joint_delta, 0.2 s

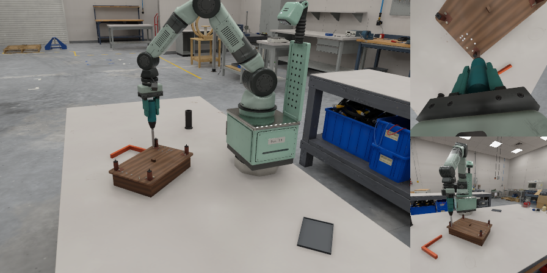R joints 7 31 -20 110 15 42 43, 417 -204 232, 0 0 -100, 98 19 0, 36. Camera 673 1123 659, -33 -87 -37, -94 35 1

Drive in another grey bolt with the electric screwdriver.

R501505502503503492498464
